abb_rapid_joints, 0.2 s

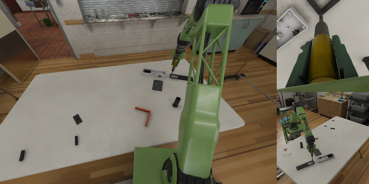R joints 9 43 89 4 56 21, 901 -123 165, -11 9 -99, -55 -84 -1, 35. Torso joints 587. Base. Head 2 48. Camera 19 197 747, 67 2 -74, 3 -100 0
MoveAbsJ [9.3,43.3,88.7,4.1,55.8,21.0], vmax, fine, tool0;
g_MoveTo 34.5;
Set_torso [586.9];
Set_base [0.0,0.0,0.0];
Set_head [1.9,47.9];

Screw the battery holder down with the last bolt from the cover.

MoveAbsJ [8.9,43.4,88.4,2.6,56.5,12.8], vmax, fine, tool0;
g_MoveTo 1.0;
Set_base [0.0,-0.1,0.0];
